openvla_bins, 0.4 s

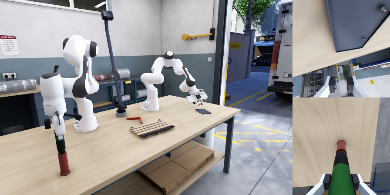R -410 175 800, 2 97 24, 55 19 -81, 37. L 528 64 1662, 31 84 -44, 95 -26 16, 20. Camera 1316, -3 -97 -23

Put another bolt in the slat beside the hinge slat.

128 128 128 128 128 128 0 169 141 156 105 76 145 64
